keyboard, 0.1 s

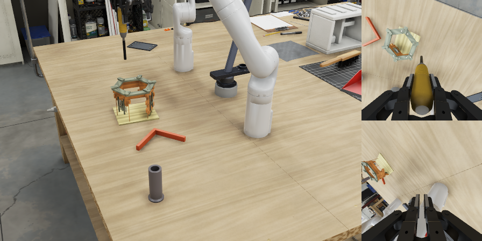R -157 579 1978, 15 82 -55, 28 50 82, 8. L -227 455 1547, 0 100 0, -67 0 74, 30. Camera 827, 0 51 86, 100 0 0

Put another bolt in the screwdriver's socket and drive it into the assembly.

R> a2 f5 w19 i2 e5 l2 L> x30
